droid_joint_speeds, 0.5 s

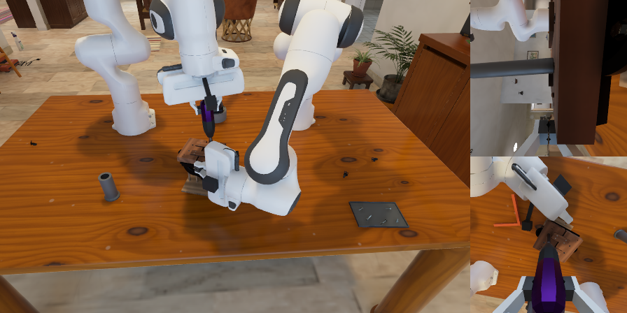R joints 16 -2 22 123 6 58 24, 474 -22 314, -4 6 -100, 19 -98 -7, 32. L joints 11 47 12 99 75 90 -54, 525 -51 152, -53 -85 0, 0 0 -100, 2. Camera 1118 3 669, -78 6 -63, 7 100 1

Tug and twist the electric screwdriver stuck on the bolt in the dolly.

[0.00, 0.00, 0.00, 0.00, 0.00, 0.00, 0.00, 0.73, 0.00, 0.00, 0.00, 0.00, 0.00, 0.00, 0.00, 1.00]
